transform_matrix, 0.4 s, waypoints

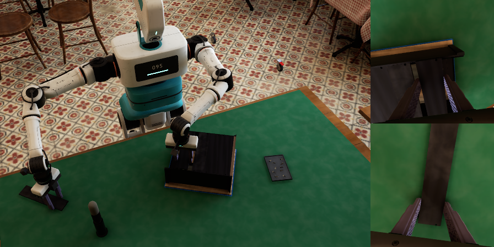R 399 -584 773, 0 0 -100, -73 68 0, 52. L 478 -3 896, -15 10 -98, -51 -86 0, 52. Base. Camera 1451 -347 2160, -66 24 -71, 36 93 -2
right matrix: -0.682 -0.732 -0.002 0.399 -0.732 0.682 -0.001 -0.584 0.003 0.001 -1.000 0.773; gripper: 0.052
left matrix: 0.848 -0.507 -0.155 0.478 -0.498 -0.862 0.097 -0.003 -0.183 -0.005 -0.983 0.896; gripper: 0.052
base: 0.000 0.000 0.000

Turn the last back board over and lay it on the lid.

right matrix: -0.681 -0.732 -0.002 0.398 -0.732 0.681 -0.002 -0.585 0.003 0.000 -1.000 0.771; gripper: 0.042
left matrix: 0.847 -0.508 -0.156 0.475 -0.498 -0.862 0.097 -0.001 -0.184 -0.005 -0.983 0.888; gripper: 0.042
